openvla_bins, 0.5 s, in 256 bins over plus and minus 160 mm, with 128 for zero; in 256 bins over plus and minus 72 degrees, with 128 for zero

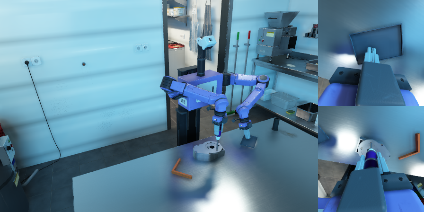R 377 161 1365, 6 90 44, -69 35 -63, 35. L 672 232 1631, 25 95 15, -79 30 -53, 2. Base. Camera 964, -5 -90 -43

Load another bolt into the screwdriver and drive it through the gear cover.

126 129 129 128 128 128 68 128 128 128 128 128 128 1 128 128 128
